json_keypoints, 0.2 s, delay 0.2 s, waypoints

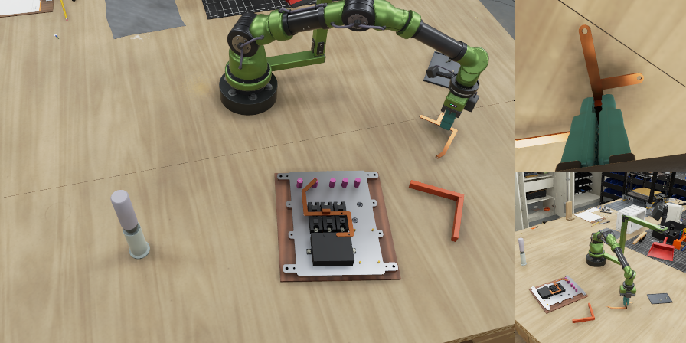R 270 496 33, 0 0 -100, -69 73 0, 7. Camera 1047 -240 1033, -59 15 -79, 24 97 0
{"arm": {"points": [269.8, 495.3, 152.9, 279.5, 486.0, 32.9, 261.0, 505.5, 32.9]}}

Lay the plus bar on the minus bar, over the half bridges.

{"arm": {"points": [315.2, 402.8, 195.7, 317.1, 393.4, 75.6, 312.3, 413.1, 75.7]}}
